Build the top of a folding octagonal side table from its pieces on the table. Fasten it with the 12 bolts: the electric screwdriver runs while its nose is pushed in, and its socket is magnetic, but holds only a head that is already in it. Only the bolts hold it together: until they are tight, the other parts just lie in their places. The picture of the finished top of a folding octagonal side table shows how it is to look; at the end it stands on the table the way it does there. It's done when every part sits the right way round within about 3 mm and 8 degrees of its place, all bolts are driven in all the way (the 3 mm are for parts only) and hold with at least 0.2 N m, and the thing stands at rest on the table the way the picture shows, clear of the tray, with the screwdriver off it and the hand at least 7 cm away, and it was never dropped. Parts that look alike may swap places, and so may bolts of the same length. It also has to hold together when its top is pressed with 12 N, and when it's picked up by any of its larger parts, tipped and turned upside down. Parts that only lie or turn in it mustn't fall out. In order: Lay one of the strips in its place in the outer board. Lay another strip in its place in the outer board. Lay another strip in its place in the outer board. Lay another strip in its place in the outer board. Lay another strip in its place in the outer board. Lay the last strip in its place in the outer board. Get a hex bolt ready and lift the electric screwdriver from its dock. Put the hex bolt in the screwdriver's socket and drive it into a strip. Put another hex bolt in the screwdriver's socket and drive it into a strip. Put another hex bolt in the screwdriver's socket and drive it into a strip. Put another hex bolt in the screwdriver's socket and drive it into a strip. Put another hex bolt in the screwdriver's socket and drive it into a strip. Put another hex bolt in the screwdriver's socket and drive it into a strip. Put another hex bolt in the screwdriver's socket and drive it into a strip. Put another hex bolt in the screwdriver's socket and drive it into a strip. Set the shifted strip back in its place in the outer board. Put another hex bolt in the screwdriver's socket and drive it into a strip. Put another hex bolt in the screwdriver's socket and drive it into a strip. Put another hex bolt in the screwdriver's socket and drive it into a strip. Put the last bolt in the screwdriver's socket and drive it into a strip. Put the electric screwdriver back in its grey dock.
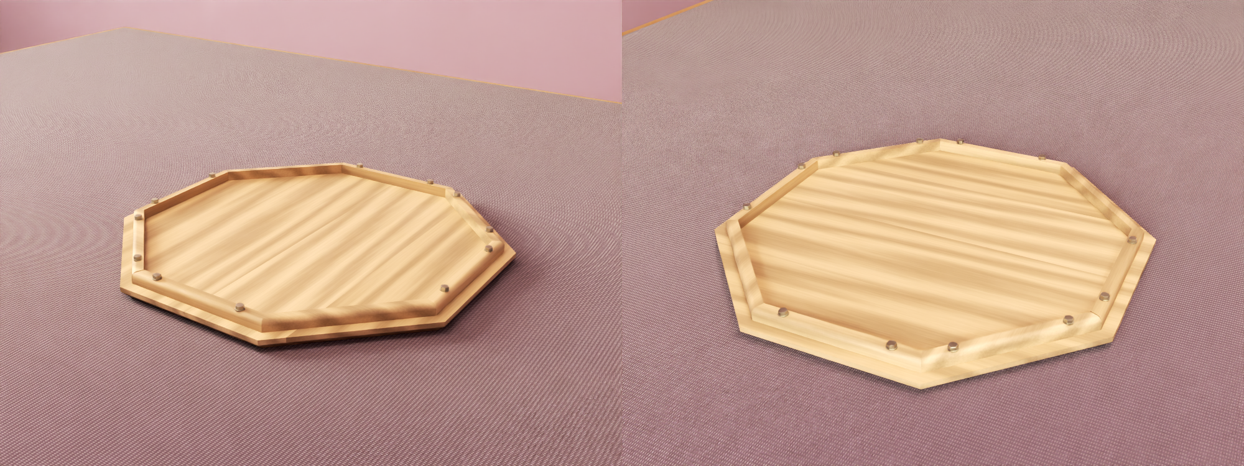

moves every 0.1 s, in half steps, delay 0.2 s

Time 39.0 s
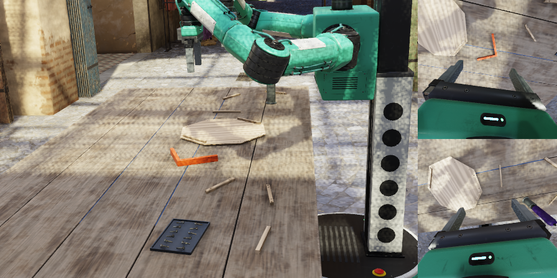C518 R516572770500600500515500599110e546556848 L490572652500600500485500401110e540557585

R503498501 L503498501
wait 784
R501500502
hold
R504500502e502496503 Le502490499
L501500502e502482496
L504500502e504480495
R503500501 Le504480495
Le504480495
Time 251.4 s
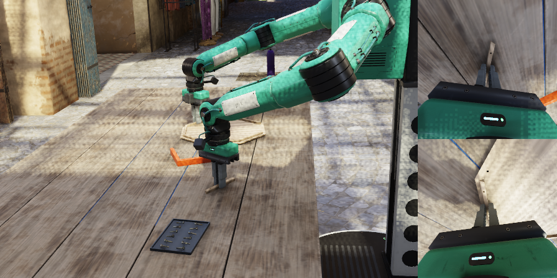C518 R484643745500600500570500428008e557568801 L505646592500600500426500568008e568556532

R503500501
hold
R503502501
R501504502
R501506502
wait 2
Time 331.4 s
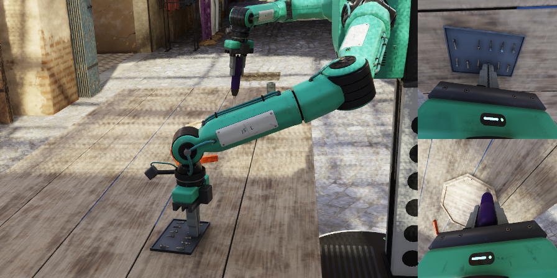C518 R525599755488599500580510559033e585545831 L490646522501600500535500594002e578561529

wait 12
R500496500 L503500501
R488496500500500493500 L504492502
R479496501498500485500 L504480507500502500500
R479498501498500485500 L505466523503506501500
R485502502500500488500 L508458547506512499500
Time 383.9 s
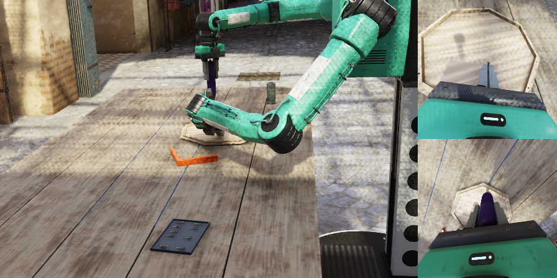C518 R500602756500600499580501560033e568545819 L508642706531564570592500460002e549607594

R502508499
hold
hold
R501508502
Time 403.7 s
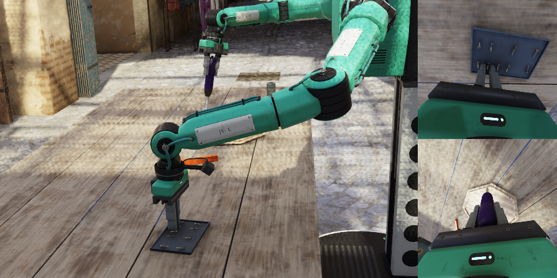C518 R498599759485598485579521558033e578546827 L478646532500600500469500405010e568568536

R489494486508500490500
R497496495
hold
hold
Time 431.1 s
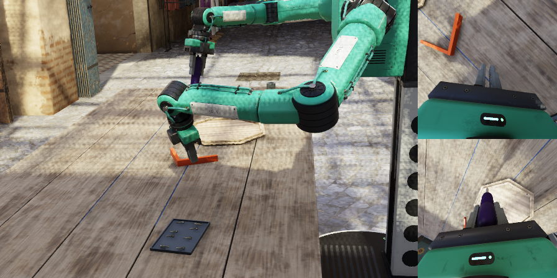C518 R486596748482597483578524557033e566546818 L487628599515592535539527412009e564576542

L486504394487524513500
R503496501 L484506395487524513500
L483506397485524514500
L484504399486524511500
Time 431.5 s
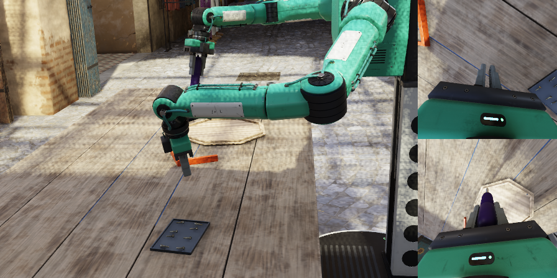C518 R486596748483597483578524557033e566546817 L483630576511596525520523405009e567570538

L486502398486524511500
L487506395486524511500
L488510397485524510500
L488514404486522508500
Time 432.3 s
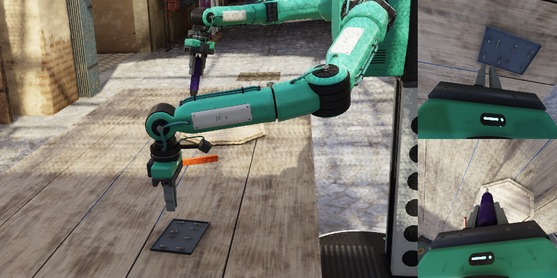C518 R486596747483597483578524557033e566546817 L477635532502600504483504402009e568566535

L503516493
hold
hold
L501496502
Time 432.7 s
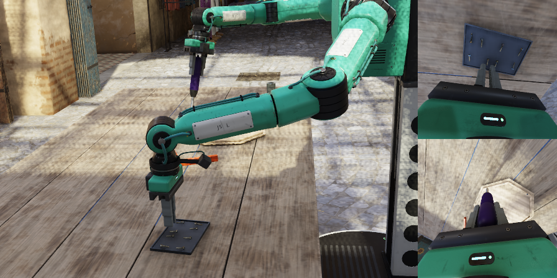C518 R486596747483597483578524557033e566546817 L476641526500600500477500403009e567568536

hold
hold
hold
hold
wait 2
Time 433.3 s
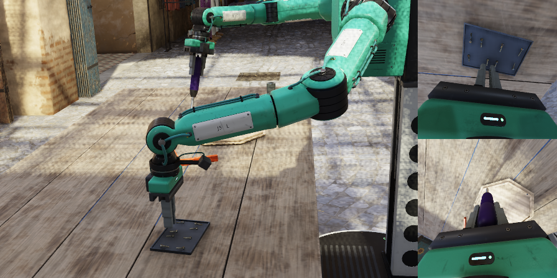C518 R486596747483597483578524557033e566546817 L476641526500600500477500403009e567568537

hold
hold
hold
hold
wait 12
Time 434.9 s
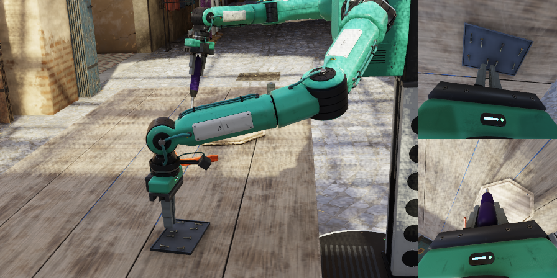C518 R486596747483597483578524557033e566546817 L476641526500600500477500403009e567568537

hold
hold
hold
hold
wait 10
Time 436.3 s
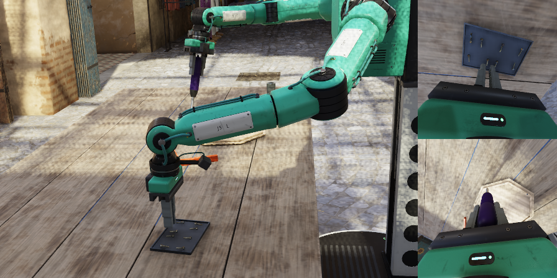C518 R486596747483597483578524557033e566546817 L476641526500600500477500403009e567568537

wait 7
R501500497 L503502501500498500500
R499506491 L503506501
R500508493 L502510503500498500500e493502504
R501506497 L502510503
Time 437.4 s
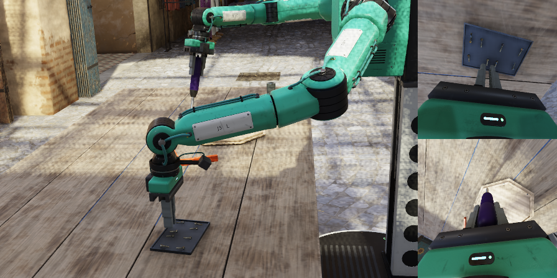C518 R485597747483597483578524557033e565547817 L476641526500600500478500402009e567568537

R501502502 L502508503
R503500501 L503508501
R504500502 L503506501
L503504501
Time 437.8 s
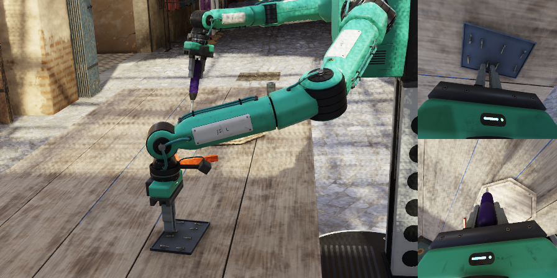C518 R485599746483597483578524557033e565548816 L476644526500600500479500402009e566569537

R505500504 L501502502
R506500506 L501502502
L502500503
R505498504 L504500502
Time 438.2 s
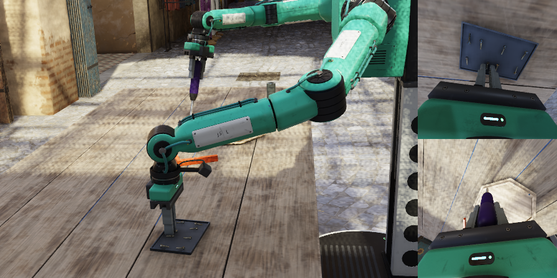C518 R485599746482597483578524557033e566548817 L476646526500600500479500402009e566569538

R498498497504500495500 L504500502
R490498492508500490500
R484498486511500488500
R482496483513500487500
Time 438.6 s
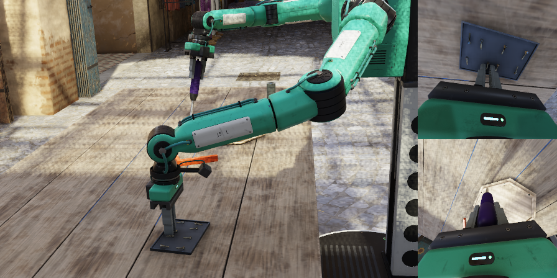C518 R485599746483597483578524557033e565548816 L476646526500600500479500402009e566569538

R490496487511500491500
hold
hold
hold
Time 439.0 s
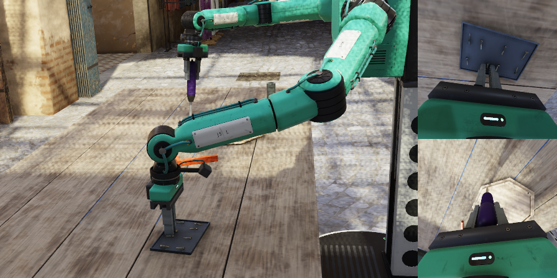C518 R481599743491599491580512559033e557546809 L476646526500600500479500402009e566569537

hold
hold
hold
hold
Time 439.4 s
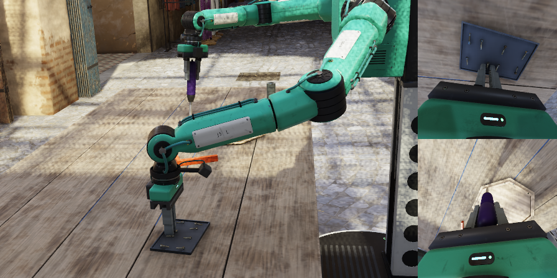C518 R482599743491599491580513559033e557546809 L476646526500600500479500402009e566569538

hold
hold
hold
hold
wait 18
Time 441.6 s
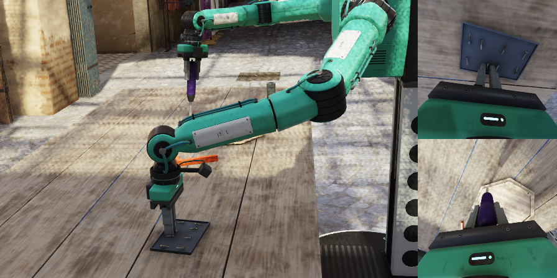C518 R482599743491599491580513559033e557546809 L476646526500600500479500402009e566569538

hold
R498496497504500495500 L504500502500500500491
R488496489510500489500
R485498483511500488500 L501500502
R486500485510500489500
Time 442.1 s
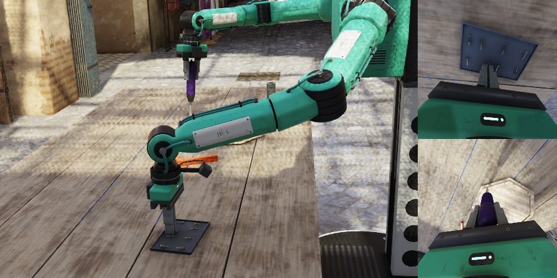C518 R480599741494600494580508559033e554545805 L476646526500600500479500402002e566569537

R491502489507500493500 L501494502
R497504495 L504484502
R502508499502500499500 L506472513502498499500
R502510503 L511460536503494498500
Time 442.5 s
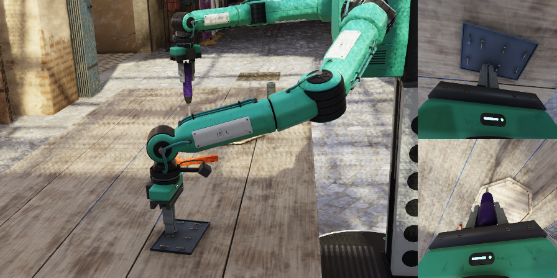C518 R477600739500600500580500559033e549544799 L476645526500600500479500402002e567569537

R502510503 L515462562507490496500
R501510502 L519472584509484492500
L521480602511482491500
R503508501 L521484609511482491500
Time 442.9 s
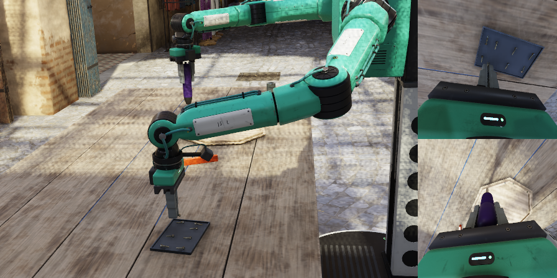C518 R477601739500600500580500559033e549545798 L479638539503600505487505401002e569567535

L522488611511480488500
L519488611511480488500e485512514
R505506504 L519490606511482488500
L519494603511482488500
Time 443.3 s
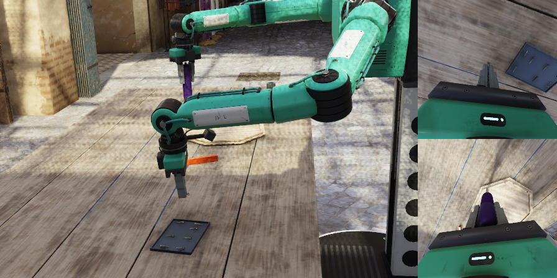C518 R477601738500600500580500560033e549545798 L482636559509599512500512401002e569569536

R502508503 L519500603510480486500
L519498603509480488500
L519496606509482488500
R501506502 L517494607509482488500
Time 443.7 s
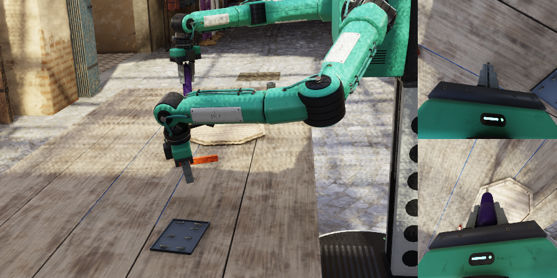C518 R477601739500600500580500560033e549545798 L486635582516596521516519403002e566573539

L519494606508482486500
L519494603508482486500
R504508502 L521494602509482485500e476526534
L521496602509482485500
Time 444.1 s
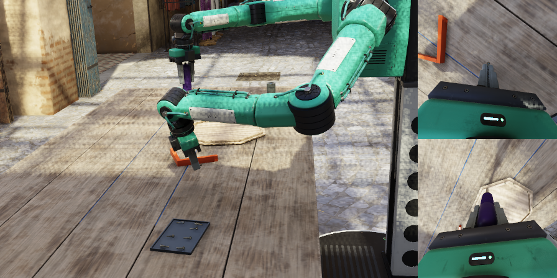C518 R477601739501600500580499560033e549545798 L490634607522593530533522408002e560581547

L522498604508482486500
R502508503 L523496606507482484500
L522494604507484484500
L519492603507484484500
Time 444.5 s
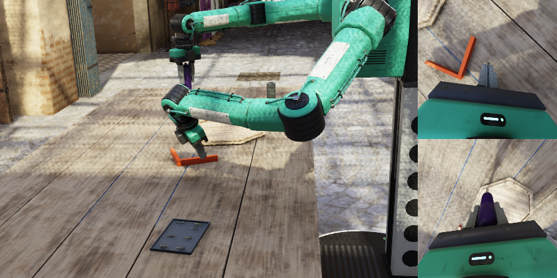C518 R477601739500600500580500560033e549545798 L494634627527588538546523414002e557585553

L521492605506484482500
L522492607506484482500
R504508502 L522494607506484482500
L524496610506484482500
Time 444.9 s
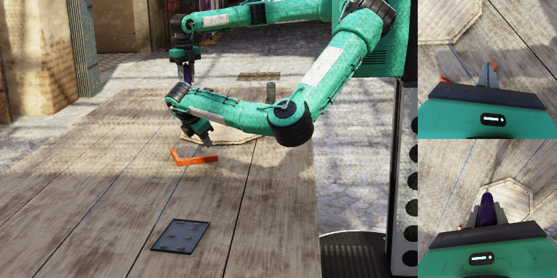C518 R477601739501600500580500560033e549545798 L499633652534582546560519422002e551594567

R504508502 L523498608506484482500e481524564
L521498605506484482500
R504508502 L518500602506484482500
L520506601505486481500
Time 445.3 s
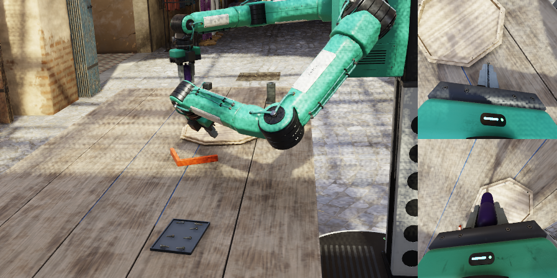C518 R477602739500600500580500560033e549545798 L503632676539575554571513431002e547599580

R503508501 L521510595503486482500
L519514587502488485500
L515520573503490486500
L512526556503492489500
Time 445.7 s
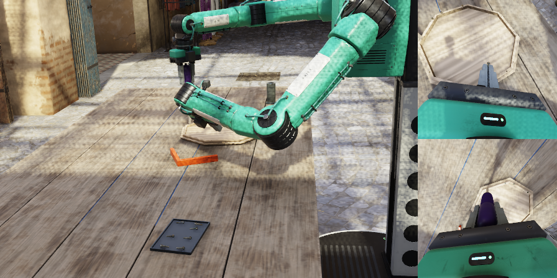C518 R477602739500600500580500560033e549545798 L507635697543568560579504439002e545605595

L508526535501496494500
R503508501 L504520514502498499500
L502514503
R503508501 L502512499
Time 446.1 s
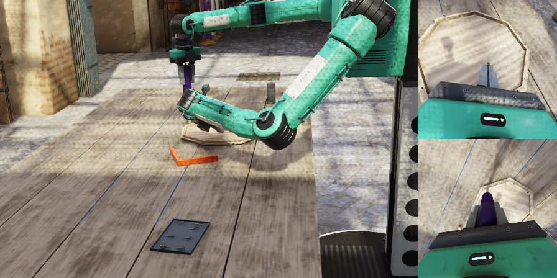C518 R477602739500600500580500560033e549545798 L508640705545564562581500442002e546608602

L500508500
R503508501 L500506500
L500504500
L500504500
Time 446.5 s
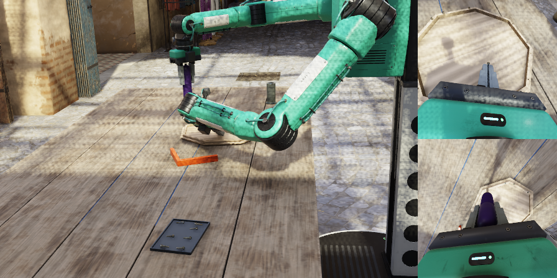C518 R477602739500600500580500560033e549545798 L508642705545564562581500442002e547608602

L500506500
hold
hold
R503508501
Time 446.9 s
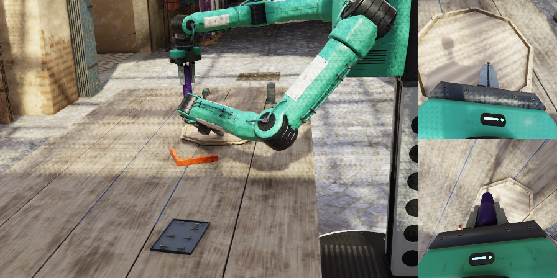C518 R478602739500600500580500560033e549545798 L508642705545564563581501442002e547608603

hold
R503510501
hold
R501508502
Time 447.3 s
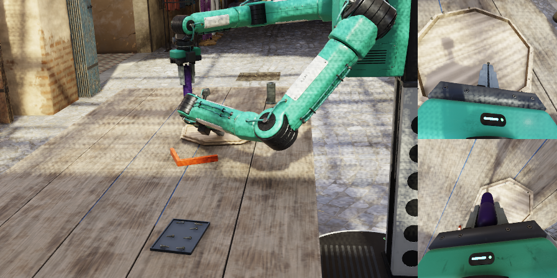C518 R478602739500600500580500560033e549545798 L508642705545564563581501442002e547608603

hold
hold
hold
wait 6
R503504501
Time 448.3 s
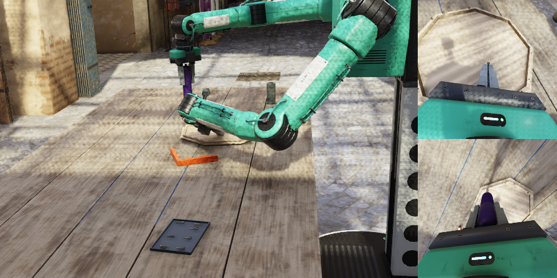C518 R477602739500600500580500560033e549546798 L508642705545564563581501441002e547608603

R501494502
R501476502
R502452499
R510422489
R525412475
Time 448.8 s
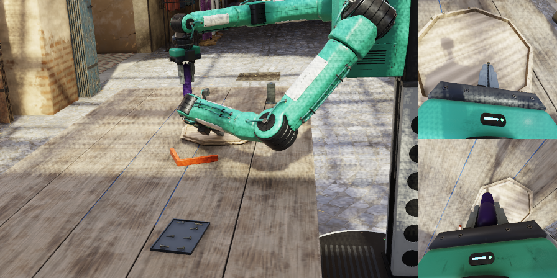C518 R477597739500600500580500559033e549543798 L508642705545564563581500441002e547608603

R539420457 L500502500
R551438438 L500494500
R558460424 L500482500505500497500
R564478420 L501466497514500489500
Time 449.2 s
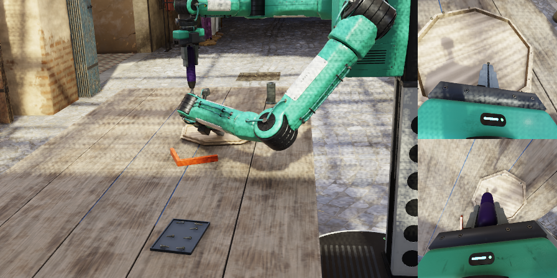C518 R485581730500600500580500559033e548536798 L508642705545564562581500442002e547608603

R566488421e485492476 L501460494526500481500
R565494422 L500460496535500476500
R556496435 L499466498537500472500
R543500452 L499470498535500473500
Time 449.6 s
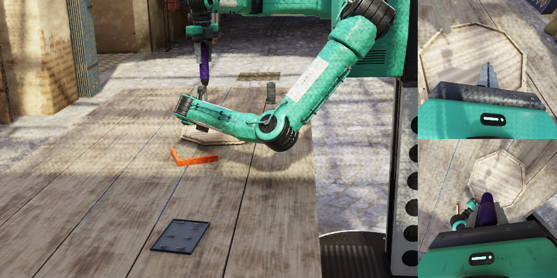C518 R497579715500600500580500559033e546535794 L507636705550550570581500442002e548609602

R529502470 L500474500531500478500
R518506484 L502480499524500482500
R512504493 L502486499518500487500
R506500499 L502492499511500491500
